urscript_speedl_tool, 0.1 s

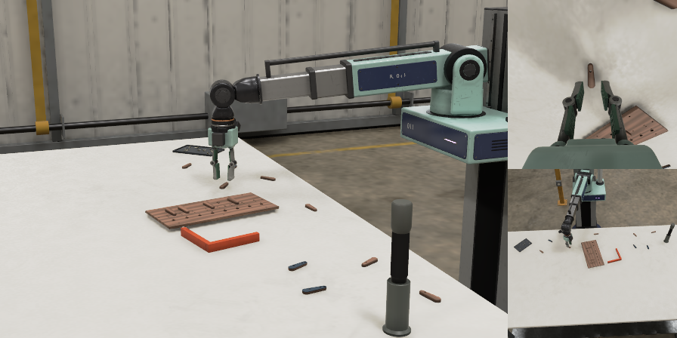R -89 562 2070, 0 100 0, 95 0 -31, 30. Base. Camera 601, 0 26 97, 100 1 0

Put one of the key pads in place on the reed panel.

speedl(in_tool([0.004, -0.009, 0.050, 0.00, 0.00, 0.00]), a=5)
rq_move(175)
set_base([0.000, 0.000, 0.00])
